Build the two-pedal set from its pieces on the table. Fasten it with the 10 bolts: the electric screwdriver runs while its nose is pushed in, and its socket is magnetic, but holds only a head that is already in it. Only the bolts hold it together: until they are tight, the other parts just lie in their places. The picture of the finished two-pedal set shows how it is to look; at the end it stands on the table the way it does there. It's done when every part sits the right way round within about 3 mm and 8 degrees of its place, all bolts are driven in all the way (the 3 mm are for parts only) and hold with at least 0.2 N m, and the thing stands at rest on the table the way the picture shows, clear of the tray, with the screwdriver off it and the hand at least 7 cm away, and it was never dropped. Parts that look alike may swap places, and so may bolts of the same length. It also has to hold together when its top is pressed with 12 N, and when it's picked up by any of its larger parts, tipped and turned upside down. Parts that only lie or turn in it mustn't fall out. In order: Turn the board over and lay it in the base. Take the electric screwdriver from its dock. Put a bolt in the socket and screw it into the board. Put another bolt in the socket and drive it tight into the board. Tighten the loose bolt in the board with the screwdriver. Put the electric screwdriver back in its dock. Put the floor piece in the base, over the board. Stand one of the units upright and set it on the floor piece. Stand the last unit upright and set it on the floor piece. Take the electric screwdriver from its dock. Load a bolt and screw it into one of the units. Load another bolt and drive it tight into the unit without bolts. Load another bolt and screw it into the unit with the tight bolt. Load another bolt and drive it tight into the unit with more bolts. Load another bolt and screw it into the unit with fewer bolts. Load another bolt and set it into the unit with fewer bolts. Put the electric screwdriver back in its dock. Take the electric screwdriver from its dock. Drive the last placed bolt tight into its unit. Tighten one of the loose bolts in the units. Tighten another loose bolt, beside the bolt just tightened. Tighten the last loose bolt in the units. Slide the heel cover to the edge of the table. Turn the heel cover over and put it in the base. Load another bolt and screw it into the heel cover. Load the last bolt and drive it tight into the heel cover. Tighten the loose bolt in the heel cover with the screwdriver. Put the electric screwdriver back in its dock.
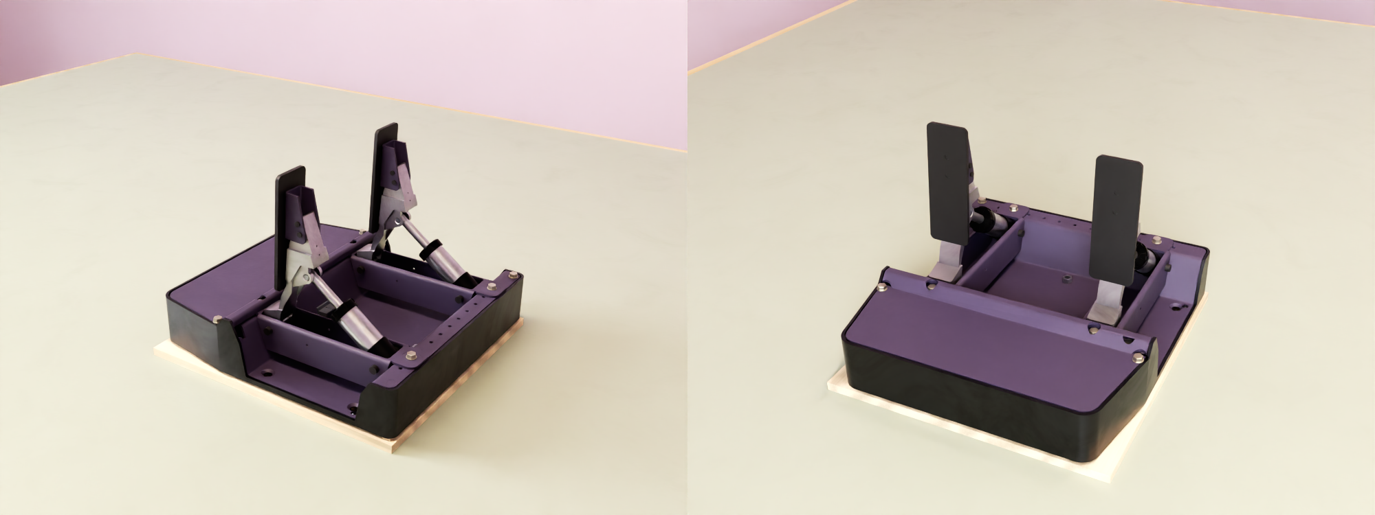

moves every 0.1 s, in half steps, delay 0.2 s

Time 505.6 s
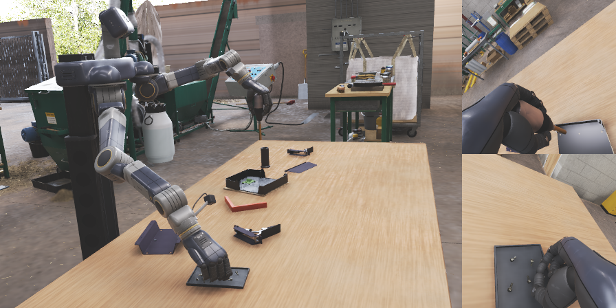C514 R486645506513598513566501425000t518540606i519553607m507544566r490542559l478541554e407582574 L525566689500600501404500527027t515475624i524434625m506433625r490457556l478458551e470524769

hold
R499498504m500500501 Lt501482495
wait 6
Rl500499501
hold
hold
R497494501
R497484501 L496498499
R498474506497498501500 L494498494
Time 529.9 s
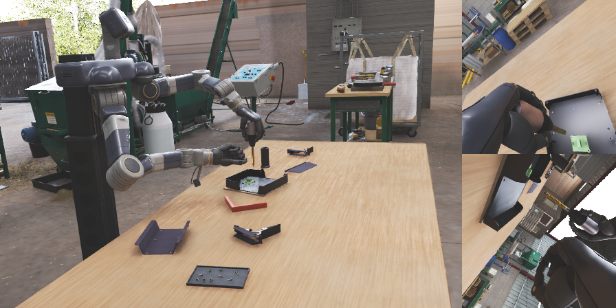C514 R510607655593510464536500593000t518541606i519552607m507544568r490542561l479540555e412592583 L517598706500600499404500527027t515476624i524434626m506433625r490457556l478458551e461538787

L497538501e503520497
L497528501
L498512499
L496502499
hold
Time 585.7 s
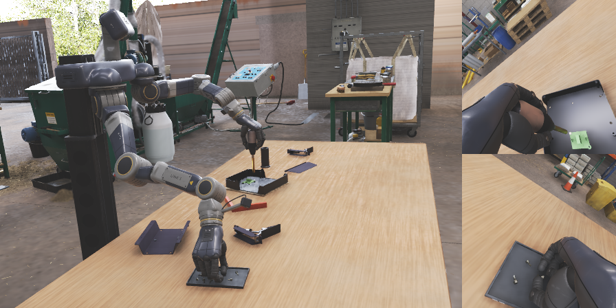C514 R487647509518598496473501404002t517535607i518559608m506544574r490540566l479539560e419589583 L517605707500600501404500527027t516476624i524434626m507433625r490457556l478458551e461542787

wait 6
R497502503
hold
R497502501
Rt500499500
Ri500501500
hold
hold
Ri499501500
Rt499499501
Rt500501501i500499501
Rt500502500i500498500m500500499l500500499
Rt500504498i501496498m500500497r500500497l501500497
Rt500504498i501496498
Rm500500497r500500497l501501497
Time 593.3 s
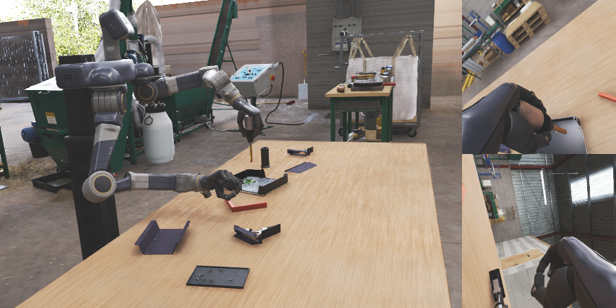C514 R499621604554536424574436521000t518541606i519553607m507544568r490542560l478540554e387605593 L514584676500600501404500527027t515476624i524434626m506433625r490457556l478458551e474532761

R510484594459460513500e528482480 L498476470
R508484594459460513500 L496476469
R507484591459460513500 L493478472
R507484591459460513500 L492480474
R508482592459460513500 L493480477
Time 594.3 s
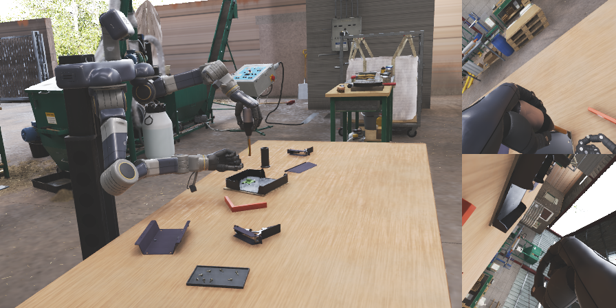C514 R507611654592510462539498592000t518541606i519553607m507544568r490542560l478540554e408595583 L513574660500600501404500527027t515476624i524434626m506433625r490457556l478458551e476527746

R506490500 L496490492
hold
R497498501
hold
hold
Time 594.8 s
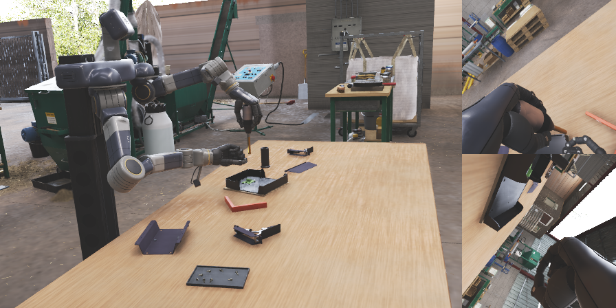C514 R510608655593509464536500593000t518541606i519553607m507544568r490542560l478540554e413593583 L512572656500600501404500527027t515476624i524434626m506433625r490457556l478458551e476525742

hold
hold
hold
Lm500507498
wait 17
L497492503
L497490503
hold
hold
hold
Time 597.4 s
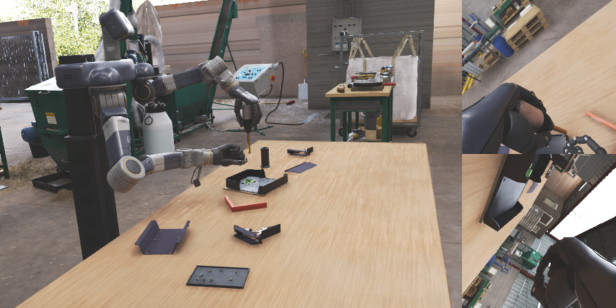C514 R510608655593509464536500593000t518541606i519553607m507544568r490542560l478540554e413593583 L512571656500600501404500527027t515476624i524434626m506433625r490457556l478458551e476525742

Ri500499500
hold
Rt500502499
hold
hold
Rt501502499
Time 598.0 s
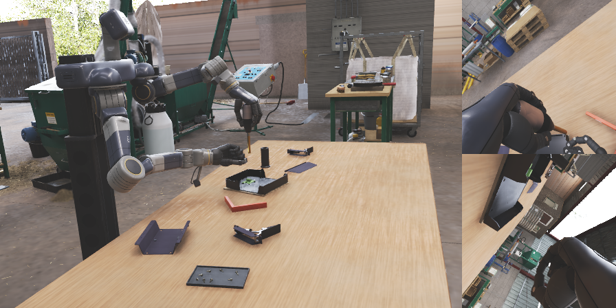C514 R510608655593509464536500593000t517541606i519553607m507544568r490542560l478540554e413593583 L512571656500600501404500527027t515476624i524434626m506433625r490457556l478458551e476525742

hold
hold
hold
hold
hold
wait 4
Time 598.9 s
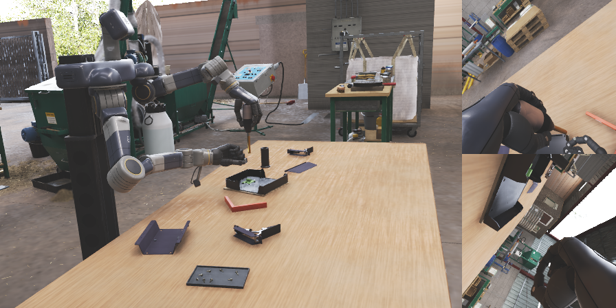C514 R510608655593509464536500593000t518541606i519553607m507544568r490542560l478540554e413593583 L512571656500600501404500527027t515476624i524434626m506433625r490457556l478458551e476525742

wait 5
L497502501
L497510501
L497510501
Lt503480494
hold
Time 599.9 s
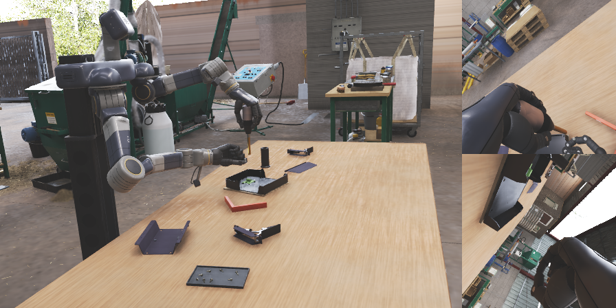C514 R510608655593509464536500593000t518541606i519553607m507544568r490542560l478540554e413593583 L512573656500600500404500527027t515476624i524434626m506433625r490457556l478458551e477526742

hold
hold
Lt501480494i498512496
Ri500498499
hold
hold
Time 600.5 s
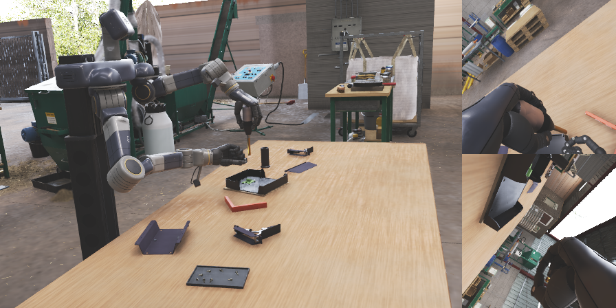C514 R510608655593509464536500593000t518541606i519553607m507544568r490542560l478540554e413593583 L512573656500600501404500527027t516476624i524434626m506433625r490457556l478458551e477526742

Li499512497
hold
hold
Rt500502499
hold
hold
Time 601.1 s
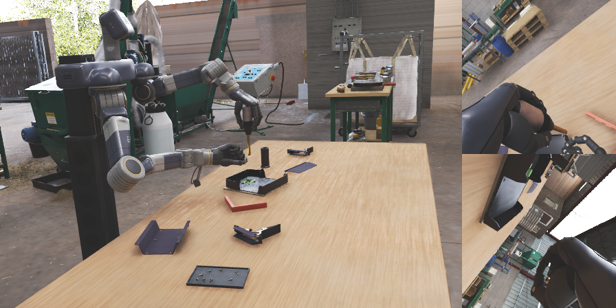C514 R510608655593509464536500593000t518541606i519553607m507544568r490542560l478540554e413593583 L512573656500600501404500527027t516475624i525434626m506433625r490457556l478458551e477526742

hold
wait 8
L489500502500490500500
L478502501500480500500
L475502500500476500500
L476500502500478500500e496490480
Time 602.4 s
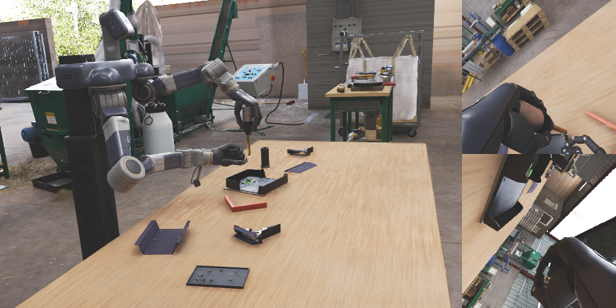C514 R510608655593509464536500593000t518541606i519553607m507544568r490542560l478540554e413593583 L512573656500600501403500524027t515475624i525434626m506433625r490457556l478458551e477526742

L484498503500486500500
L493496502
hold
hold
hold
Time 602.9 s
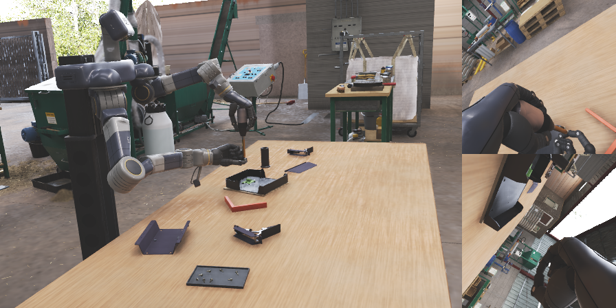C514 R510608655593509464536500593000t518541606i519553607m507544568r490542560l478540554e413593583 L508574656500600500400500509027t515476624i525434626m506433625r490457556l478458551e476524738

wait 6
Lt502480494
hold
hold
hold
hold
hold
Rt500501500
hold
hold
Rt500502499
hold
hold
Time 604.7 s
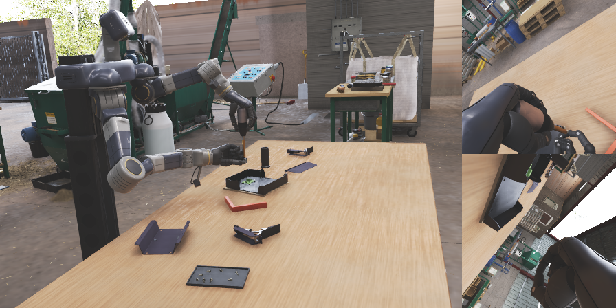C514 R510608655593509464536500593000t518541606i519553607m507544568r490542560l478540554e413593583 L508574656500600500400500509027t516475624i525434626m506433625r490457556l478458551e476524738

L497498501
hold
L497498501
Li497512496
hold
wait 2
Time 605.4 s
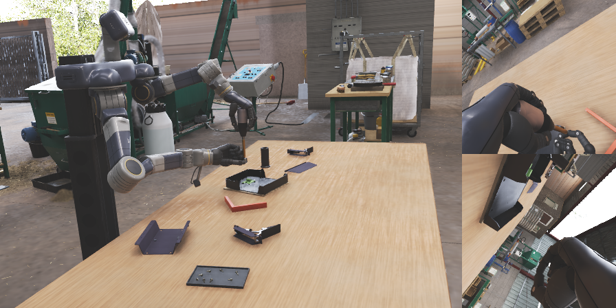C514 R510608655593509464536500593000t518541606i519553607m507544568r490542560l478540554e413593583 L508574656500600500400500509027t516475624i524434626m506433625r490457556l478458551e476525738

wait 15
Lm500508497
hold
hold
L497498501t501480494
L499500502
L500504500
L500504500i499512497
L500504500
